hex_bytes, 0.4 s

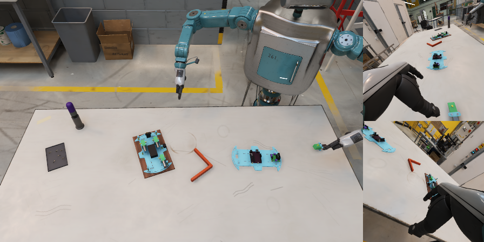R -11 1020 1057, -1 100 -1, -19 -1 -98, 50, tips 15 3 124, 15 91 125, 6 43 74. L 695 1005 692, -20 91 37, 86 -2 51, 58, tips 15 3 124, 15 -96 125, 7 -44 74. Base. Camera 1148, -1 77 64, 100 1 0

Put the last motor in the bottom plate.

80080080080080080079D80080080080080080080080080076B912A1877BAD1A47665800800800800800800800800800800800800
